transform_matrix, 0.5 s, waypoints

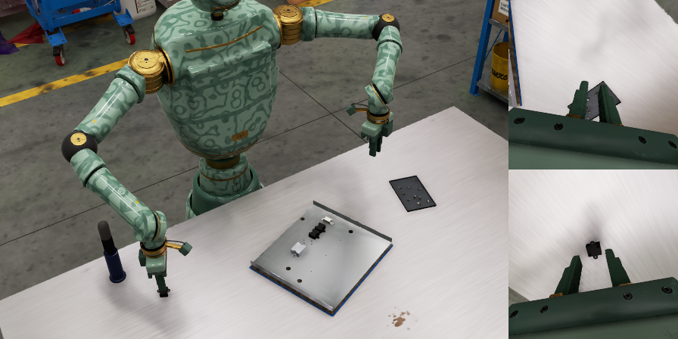R 473 -436 58, 0 1 -100, 90 -43 -1, 38. L 434 324 142, 0 0 -100, -35 94 0, 17. Base. Camera 1608 -733 1380, -68 36 -64, 51 86 -5
right matrix: 0.433 0.901 -0.004 0.473 0.901 -0.433 0.008 -0.436 0.005 -0.007 -1.000 0.058; gripper: 0.038
left matrix: -0.937 -0.348 0.002 0.434 -0.348 0.937 0.004 0.324 -0.004 0.003 -1.000 0.142; gripper: 0.017
base: 0.000 0.000 0.000

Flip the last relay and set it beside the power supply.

right matrix: 0.445 0.895 -0.002 0.472 0.895 -0.445 0.006 -0.439 0.004 -0.004 -1.000 0.015
left matrix: -0.938 -0.348 0.002 0.434 -0.348 0.937 0.004 0.324 -0.003 0.003 -1.000 0.141
